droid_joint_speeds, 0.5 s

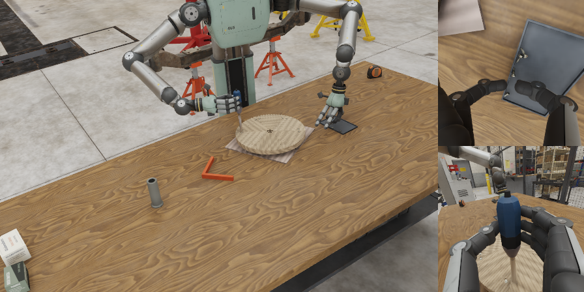R joints 21 67 -49 104 -9 45 140, 501 -163 966, 26 97 1, 97 -26 1, 25, tips 0 -23 145, 23 20 147, 0 19 146, -23 19 146. L joints 80 47 -103 86 -56 -1 68, 586 255 788, 13 -20 -97, -48 84 -24, 10, tips 0 14 129, 23 -103 129, 0 -13 131, -23 -103 129. Torso joints 727. Base. Camera 2112 -591 1801, -83 17 -53, 27 96 -11

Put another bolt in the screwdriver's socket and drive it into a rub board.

[0.02, 0.01, -0.02, 0.00, -0.04, -0.03, -0.02, 0.92, 0.000, 0.000, 0.000, 0.000, 0.000, 0.000, 0.000, 0.000, 0.000, 0.000, 0.000, 0.000, 0.00, 0.00, 0.00, 0.00, 0.00, 0.00, 0.00, 0.92, 0.000, 0.000, 0.000, 0.000, 0.000, 0.000, 0.000, 0.000, 0.000, 0.000, 0.000, 0.000, 0.000, 0.000, 0.000, 0.000]
